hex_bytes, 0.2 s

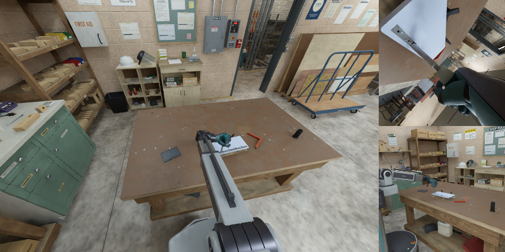R 300 694 569, 81 10 -58, 56 20 81, 0, tips 36 65 101, 19 31 73, 5 28 74, -9 26 68, -20 27 69. Base. Camera 872, 0 67 74, 100 0 0

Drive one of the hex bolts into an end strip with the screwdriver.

83480D805800800800FFF800800800800800800800800800800800800800800800800800800
